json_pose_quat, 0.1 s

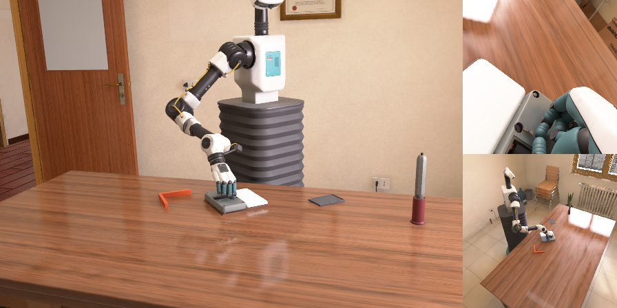R 346 -457 32, 0 0 -100, 98 -18 0, 0, tips 18 39 107, 19 52 108, 6 44 74, -10 40 66, -21 39 59. Base. Camera 1786 -1425 653, -80 55 -25, 57 82 -4
{"arm": {"position": [0.346, -0.457, 0.032], "rotation": [0.002, 0.767, 0.641, 0.001], "gripper": 0.000, "thumb": [0.018, 0.039, 0.107], "index": [0.019, 0.052, 0.108], "middle": [0.006, 0.044, 0.074], "ring": [-0.010, 0.040, 0.066], "little": [-0.021, 0.039, 0.059]}, "base": [0.000, 0.000, 0.000]}

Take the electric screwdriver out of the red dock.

{"arm": {"position": [0.346, -0.457, 0.031], "thumb": [0.018, 0.041, 0.106], "index": [0.020, 0.051, 0.108], "ring": [-0.010, 0.040, 0.065]}}
